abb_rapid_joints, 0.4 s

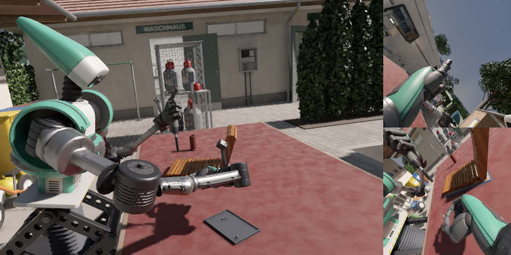R joints 78 40 -82 72 145 -88 -13, 426 -83 99, -92 27 -27, 32 93 -19, 0, tips 18 41 106, 19 53 108, 7 45 62, -10 43 56, -22 42 51. L joints 11 28 -2 131 129 -41 22, 389 70 354, -35 -86 37, -93 26 -27, 0, tips 65 -96 79, 21 -40 74, 5 -41 76, -11 -35 72, -28 -43 75. Torso joints 181. Base. Camera 361 -936 481, 11 97 -22, 99 -14 -9
T_ROB_R: MoveAbsJ [77.6,39.7,-81.6,72.2,145.1,-87.9,-13.3], vmax, fine, tool0;
T_ROB_R: g_MoveTo 0.0;
T_ROB_R: Set_thumb [18.1,40.6,106.1];
T_ROB_R: Set_index [19.0,52.8,107.7];
T_ROB_R: Set_middle [6.7,44.9,62.4];
T_ROB_R: Set_ring [-9.7,42.6,55.7];
T_ROB_R: Set_little [-22.3,41.6,50.6];
T_ROB_L: MoveAbsJ [11.3,28.0,-1.9,131.4,128.9,-41.2,22.2], vmax, fine, tool0;
T_ROB_L: g_MoveTo 0.0;
T_ROB_L: Set_thumb [65.3,-95.7,79.5];
T_ROB_L: Set_index [21.4,-40.2,73.8];
T_ROB_L: Set_middle [4.6,-41.3,75.9];
T_ROB_L: Set_ring [-11.0,-34.7,72.2];
T_ROB_L: Set_little [-28.5,-42.5,74.9];
Set_torso [181.3];
Set_base [0.0,0.0,0.0];

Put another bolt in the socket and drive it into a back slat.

T_ROB_R: MoveAbsJ [69.7,45.9,-76.4,87.1,147.1,-76.6,5.4], vmax, fine, tool0;
T_ROB_R: Set_thumb [20.8,57.3,94.7];
T_ROB_R: Set_index [23.0,37.1,95.4];
T_ROB_R: Set_middle [6.7,44.7,63.1];
T_ROB_R: Set_ring [-10.0,42.6,55.8];
T_ROB_R: Set_little [-21.3,41.3,51.0];
T_ROB_L: MoveAbsJ [12.1,22.4,-12.9,134.0,125.4,-37.7,19.3], vmax, fine, tool0;
T_ROB_L: g_MoveTo 0.2;
T_ROB_L: Set_thumb [64.9,-95.8,79.3];
T_ROB_L: Set_index [21.4,-40.8,70.6];
T_ROB_L: Set_middle [4.7,-41.4,73.0];
T_ROB_L: Set_ring [-11.2,-36.1,68.8];
T_ROB_L: Set_little [-28.6,-42.4,73.6];
Set_torso [180.3];
Set_base [-0.1,0.0,0.0];
